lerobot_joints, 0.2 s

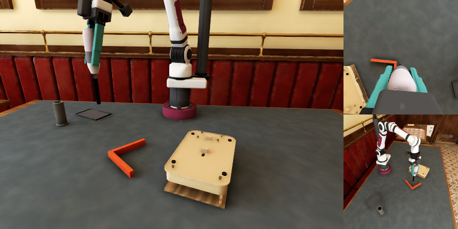R joints 26 20 84 -26 75 -2, 407 -225 290, 16 -17 -97, -69 -72 1, 33. Camera 898 12 334, -93 -5 -35, -6 100 1
{"j1.pos": 26.4, "j2.pos": 19.8, "j3.pos": 83.6, "j4.pos": -26.5, "j5.pos": 75.0, "j6.pos": -2.1, "grip.pos": 42}

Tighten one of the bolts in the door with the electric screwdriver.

{"j1.pos": 19.7, "j2.pos": 17.6, "j3.pos": 87.6, "j4.pos": -26.2, "j5.pos": 73.6, "j6.pos": 0.9, "grip.pos": 0}
